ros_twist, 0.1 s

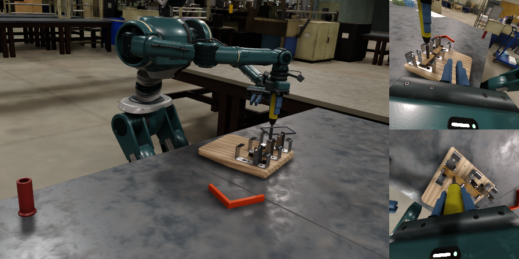R 555 16 962, 0 -1 -100, 71 -70 1, 33. L 419 140 943, 17 -96 -23, -99 -17 0, 10. Base. Camera 1007 -1362 1353, -48 81 -33, 85 52 5

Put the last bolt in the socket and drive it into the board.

right_twist: {linear: {x: 0.000, y: 0.000, z: -0.010}, angular: {x: 0.00, y: 0.00, z: 0.00}}
right_gripper: {position: 0.000}
left_twist: {linear: {x: 0.000, y: 0.000, z: 0.000}, angular: {x: 0.00, y: 0.00, z: 0.00}}
left_gripper: {position: 0.010}
cmd_vel: {linear: {x: 0.000, y: 0.000}, angular: {z: 0.00}}
